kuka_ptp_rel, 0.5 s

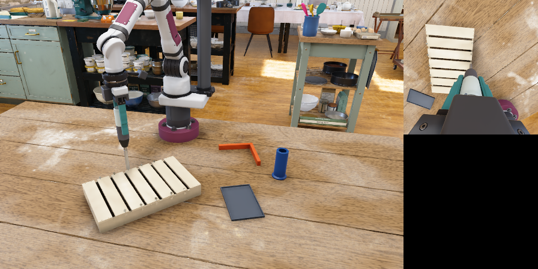R joints 10 16 108 -18 65 19, 355 -63 954, 0 0 -100, -73 -69 0, 35. Camera 1113 360 1376, -86 -20 -47, -23 97 0

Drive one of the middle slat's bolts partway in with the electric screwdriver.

GRIP(1.0)
